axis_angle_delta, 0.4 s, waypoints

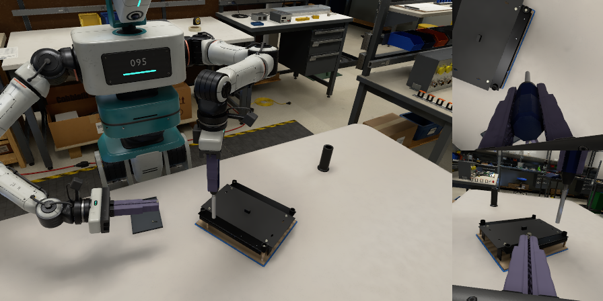R 439 -62 156, 17 98 -14, 99 -17 0, 2. L 536 78 269, 1 0 -100, 87 -50 1, 29. Base. Camera 1091 -165 782, -74 37 -57, 43 90 2

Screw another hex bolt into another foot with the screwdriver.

right position: 0.0 0.0 0.0; gripper: 0.0
left position: -5.3 -7.2 2.9; rotation: -0.46 0.88 0.13 0.5; gripper: 0.0
base: 0.0 0.0 0.0
